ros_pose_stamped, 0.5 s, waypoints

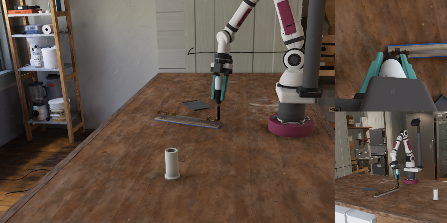R 289 -2 132, 11 24 -96, 91 -41 0, 30. Camera 206 1356 516, 20 -93 -31, -98 -20 -4
pose: {position: {x: 0.2892, y: -0.0022, z: 0.1324}, orientation: {x: -0.833, y: -0.537, z: -0.110, w: 0.073}}
gripper: {position: 0.0301}

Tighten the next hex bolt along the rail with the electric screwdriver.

pose: {position: {x: 0.2892, y: -0.0022, z: 0.1286}, orientation: {x: -0.833, y: -0.538, z: -0.111, w: 0.072}}
gripper: {position: 0.0000}
